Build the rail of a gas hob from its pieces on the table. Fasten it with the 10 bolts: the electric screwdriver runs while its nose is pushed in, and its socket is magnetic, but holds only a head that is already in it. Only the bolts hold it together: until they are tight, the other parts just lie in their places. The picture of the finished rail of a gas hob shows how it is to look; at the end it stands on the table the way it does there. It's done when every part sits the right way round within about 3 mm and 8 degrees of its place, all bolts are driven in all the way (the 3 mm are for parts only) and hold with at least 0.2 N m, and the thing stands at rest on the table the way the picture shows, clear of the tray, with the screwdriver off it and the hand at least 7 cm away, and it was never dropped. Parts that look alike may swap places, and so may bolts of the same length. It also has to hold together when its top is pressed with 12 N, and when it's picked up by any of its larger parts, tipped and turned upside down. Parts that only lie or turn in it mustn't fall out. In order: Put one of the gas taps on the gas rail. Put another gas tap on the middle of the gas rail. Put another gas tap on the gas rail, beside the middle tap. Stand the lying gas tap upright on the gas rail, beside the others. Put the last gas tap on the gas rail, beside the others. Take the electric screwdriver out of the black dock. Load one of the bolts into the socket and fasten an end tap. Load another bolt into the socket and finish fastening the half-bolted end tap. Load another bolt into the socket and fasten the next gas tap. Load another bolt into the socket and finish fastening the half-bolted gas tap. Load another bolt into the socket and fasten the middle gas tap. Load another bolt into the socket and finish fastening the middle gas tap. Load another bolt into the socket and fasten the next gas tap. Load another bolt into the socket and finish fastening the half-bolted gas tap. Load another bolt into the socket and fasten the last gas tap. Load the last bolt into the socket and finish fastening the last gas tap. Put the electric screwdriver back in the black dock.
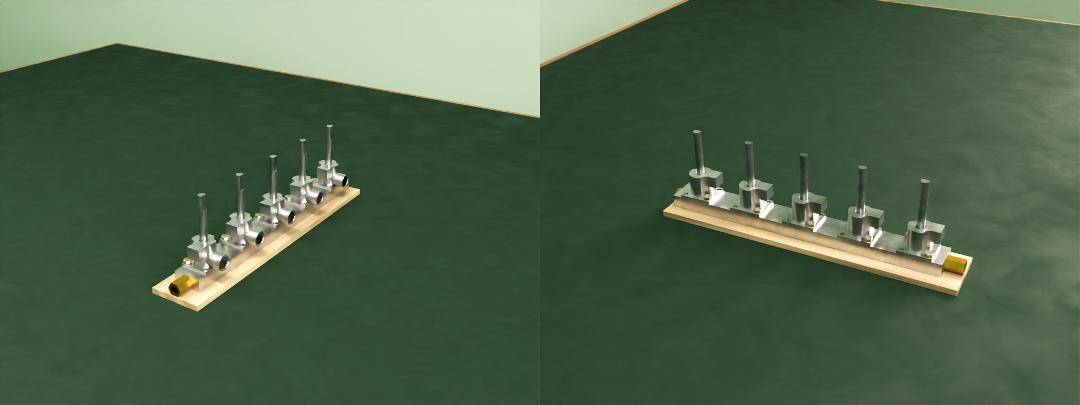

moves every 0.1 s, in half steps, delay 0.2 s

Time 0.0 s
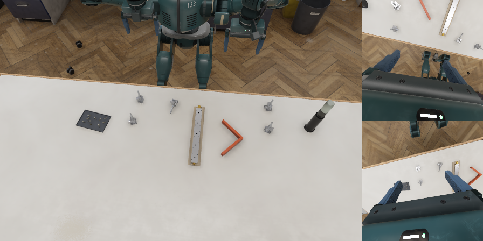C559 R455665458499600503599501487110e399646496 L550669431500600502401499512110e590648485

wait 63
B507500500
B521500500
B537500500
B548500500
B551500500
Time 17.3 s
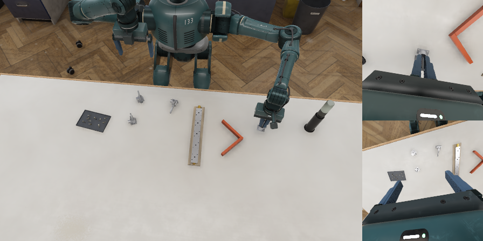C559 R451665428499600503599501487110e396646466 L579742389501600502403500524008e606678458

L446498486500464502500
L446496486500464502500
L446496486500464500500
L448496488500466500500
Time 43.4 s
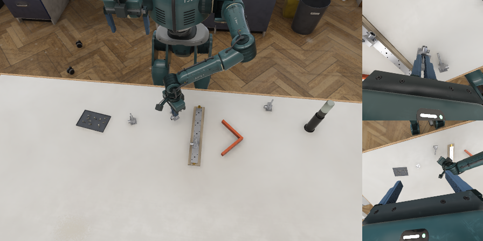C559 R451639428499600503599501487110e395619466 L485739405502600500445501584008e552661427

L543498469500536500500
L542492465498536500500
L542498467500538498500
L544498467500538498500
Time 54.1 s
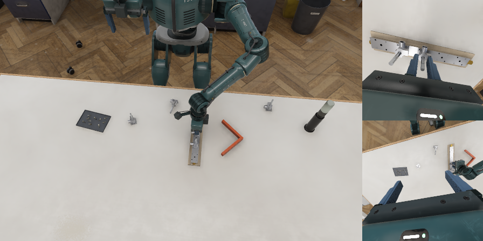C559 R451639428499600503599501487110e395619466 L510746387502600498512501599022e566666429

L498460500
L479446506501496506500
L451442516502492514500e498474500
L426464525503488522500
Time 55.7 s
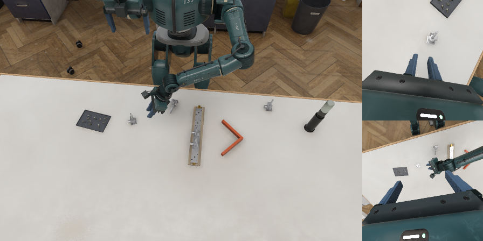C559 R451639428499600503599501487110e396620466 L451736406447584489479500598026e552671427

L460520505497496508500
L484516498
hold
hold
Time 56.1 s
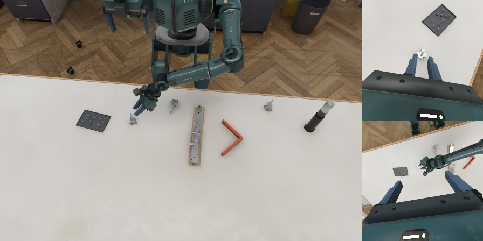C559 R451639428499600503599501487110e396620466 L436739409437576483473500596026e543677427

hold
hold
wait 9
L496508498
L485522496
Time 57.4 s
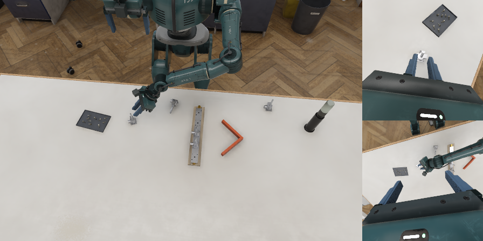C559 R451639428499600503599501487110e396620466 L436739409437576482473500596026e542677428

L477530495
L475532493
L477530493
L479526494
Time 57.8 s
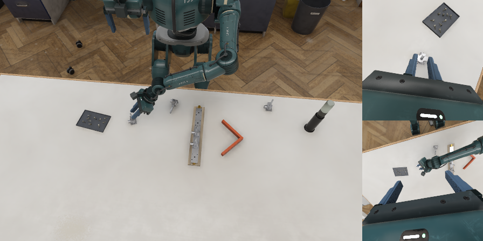C559 R451639428499600503599501487110e396620466 L432744408437576483473500596026e539680428

L486518498
L494508499
hold
hold
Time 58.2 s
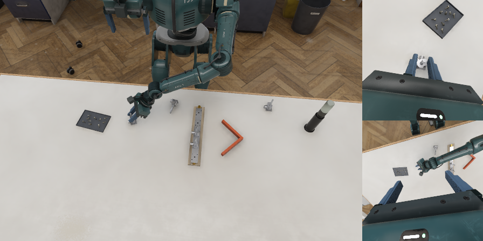C559 R451639428499600503599501487110e396620466 L428749407437576483473500596026e534684430

L500500500500500500474
hold
hold
hold
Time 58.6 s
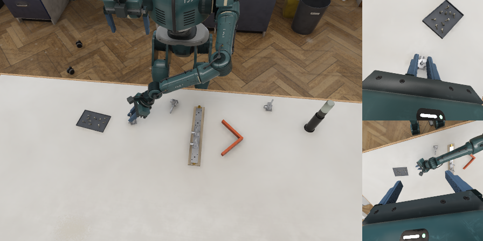C559 R451639428499600503599501487110e396620466 L428749407437576483473500596016e533684430

hold
hold
L500492500
L500476500
L500464500e505474493
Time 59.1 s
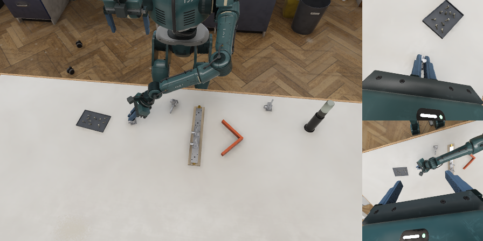C559 R451639428499600503599501487110e396620466 L428749407437576483473500596008e533684430

L500462500
L500474500
L500488500
hold
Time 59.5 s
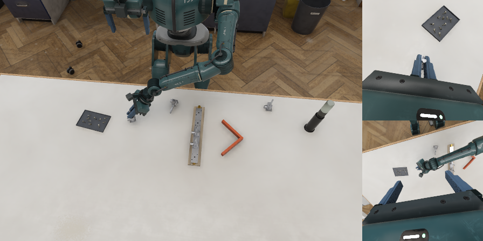C559 R451639428499600503599501487110e396620466 L428742407437576482473500596008e534679429

hold
hold
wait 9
L512498501
L534498498500504500500
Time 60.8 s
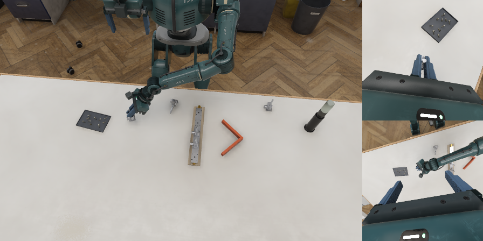C559 R451639428499600503599501487110e396620466 L428741407437576483473500596008e535679429

L558496495500508500500
L576494495500512502500e576488495
L588492494500514502500
L592494493500514500500
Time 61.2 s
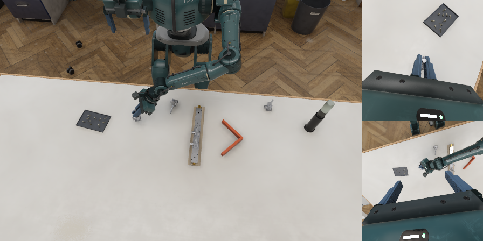C559 R451639428500600503599501487110e396620466 L437740407436576485477500597008e542678428

L594494493500512500500
L594494493500512500500
L594494493500514500500e581498523
L594496493500514500500
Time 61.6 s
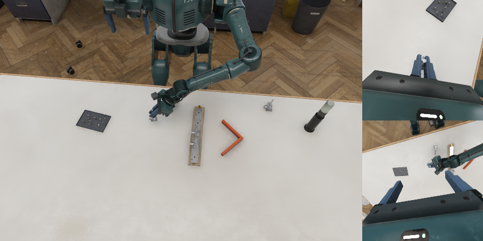C559 R451639428500600503599501487110e395620466 L458739405434575491486500599008e561676429

L594494493500514500500
L594496493500514500500
L594494493500514500500
L594494493500514500500e559498538
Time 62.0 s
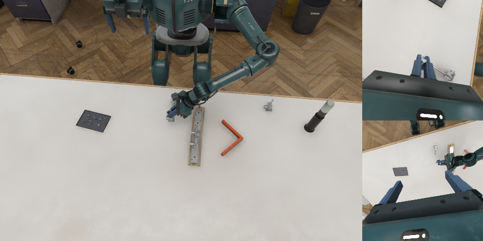C559 R451639428500600503599501487110e395619466 L479737404434575497497501600008e579677435

L592494493500514500500
L590496492500512500500
L572506494500510500500
L546520497500506500500
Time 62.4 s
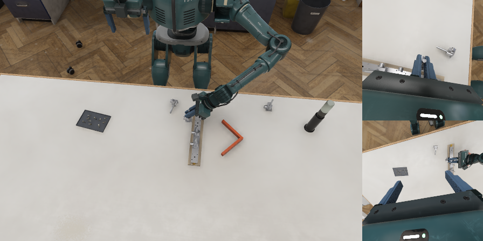C559 R451639428499600503599501487110e395619466 L502736402433575505508501600008e594678446

L522528499500504500500
L508528499
L500518500
hold
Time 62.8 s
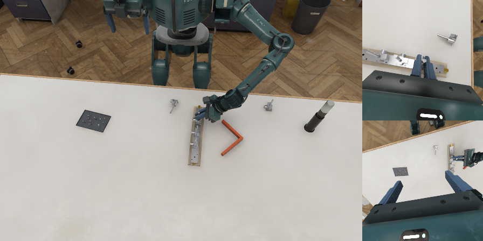C559 R451639428499600503599501487110e395619466 L509740402433574507511501599008e596680448

L500502500
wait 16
L500502500
L500506500
L500506500
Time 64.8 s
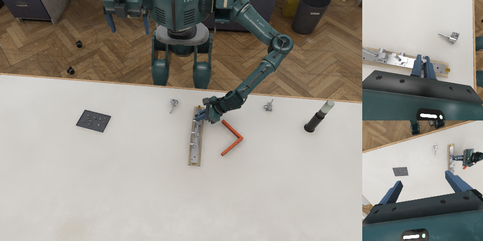C559 R451639428499600503599501487110e395619466 L509742402434574507511501599008e596681448

L500504500
L500504500
L500504500
L500504500
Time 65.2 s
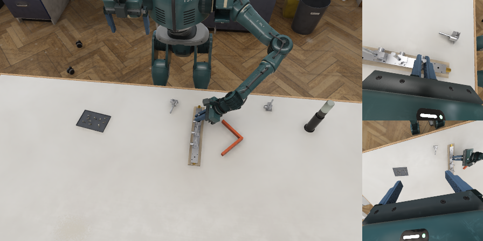C559 R451639428499600503599501487110e395619466 L509743402434574507511501599008e596681448

L500504500
hold
L500502500500500500500
hold
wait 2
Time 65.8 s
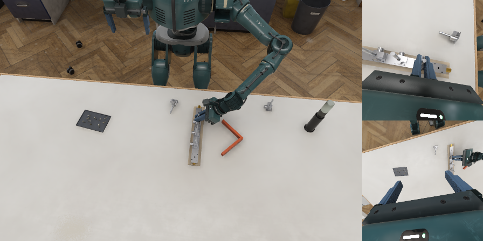C559 R451639428499600503599501487110e395619466 L508744402433574507511501599008e596682448

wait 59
L500502500500500500514
hold
L500502500
hold
L500498500500500500504
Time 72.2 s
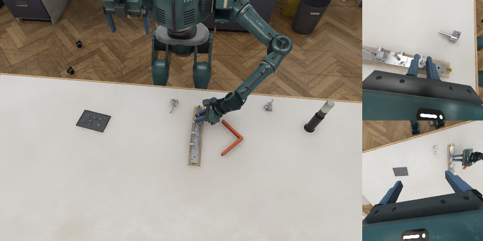C559 R451639428499600503599501487110e395619466 L509744402433574507511501599022e595682448

L506484499e506486499
L512464499
L514444500500508498500
L511434505499518494500
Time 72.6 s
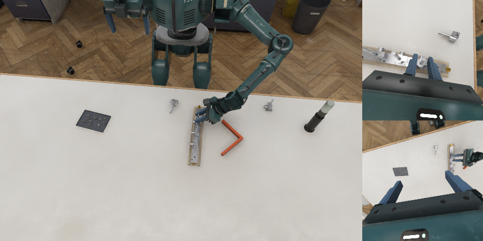C559 R451639428499600503599501487110e395619466 L509742402433574507511501599026e596681448

L501444510499528492500
L491460513499534490500
L485476514497534490500
L482484516497534490500e467482472
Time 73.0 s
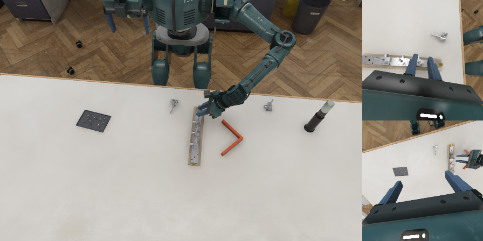C559 R451639428499600503599501487110e395619466 L511729403439577516526500596026e596676447

L476492519495534491500
L472498521495534491500
L472502523495534491500
L472504521495534491500
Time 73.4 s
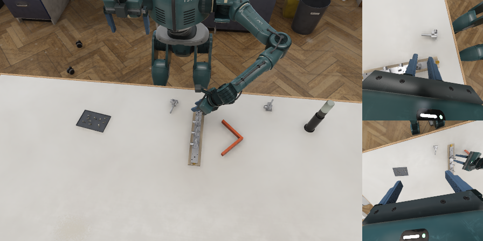C559 R451639428499600503599501487110e395619466 L507726407450582528551501586026e589672441

L472502521493534493500
L472502521493534493500
L472502521491534493500
L470502520491534493500e458486481
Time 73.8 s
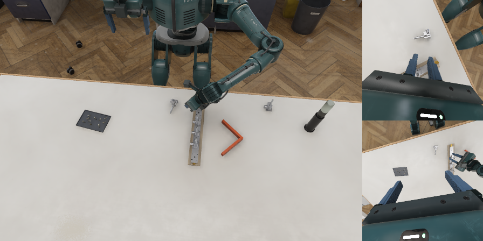C559 R451639428499600503599501487110e395619466 L501727411464586536571501570026e581672436

L470500520491536493500
L470500520491536495500
L470502520491534495500
L472502517489534495500
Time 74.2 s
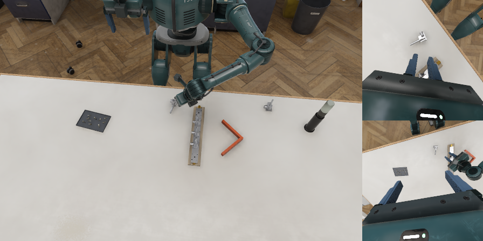C559 R451639428499600503599501487110e395619466 L494727415479590538587500548026e571670431

L472504515490534497500
L474508515490534497500
L477512513490534497500
L479516512490534499500e465494494
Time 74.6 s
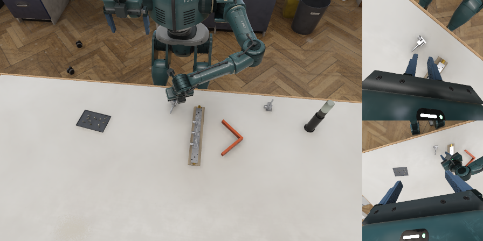C559 R451639428499600503599501487110e395619466 L488728419493594534598500521026e559669428

L481522510490534499500
L483526508490534501500
L487530506490534501500
L489534505490534501500
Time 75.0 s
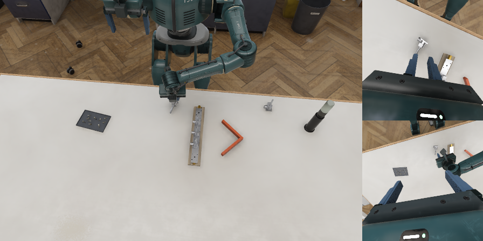C559 R451639428499600503599501487110e395619466 L484732421501596528600500498026e554668427

L489534505490532501500
L487532506490530503500
L493534505492522503500
L496534504496512500500
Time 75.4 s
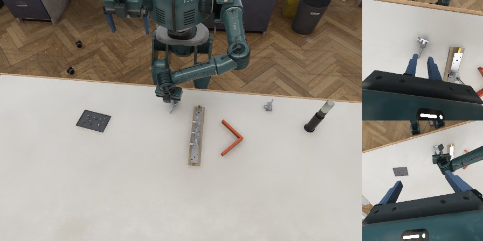C559 R451639428499600503599501487110e395619466 L481739421506598520596500473026e548671427

L498524504
hold
hold
hold
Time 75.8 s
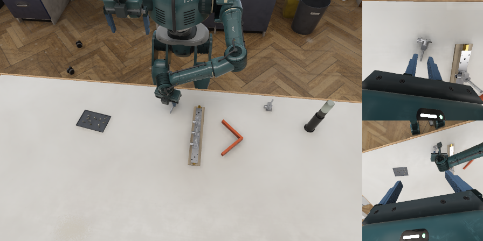C559 R451639428499600503599501487110e395619466 L480745422507598517594500465026e546674427

hold
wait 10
L502512502500502500500e500500500
L504530504
L505538506500502502500
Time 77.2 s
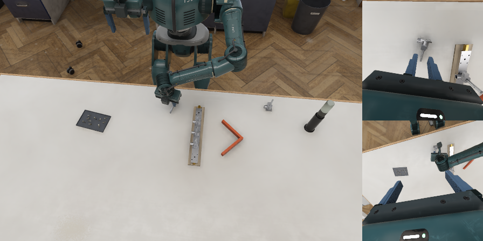C559 R451639428499600503599501487110e395619466 L480745422507598517594500465026e547674427

L505542507
L503538506500502500500
L500530504
L500518502
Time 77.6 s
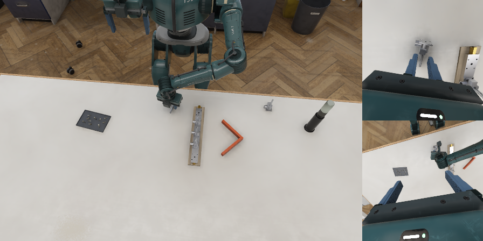C559 R451639428499600503599501487110e395619466 L481755424506598517593500464026e546679428

L500508502
hold
L500500500500500500474
hold
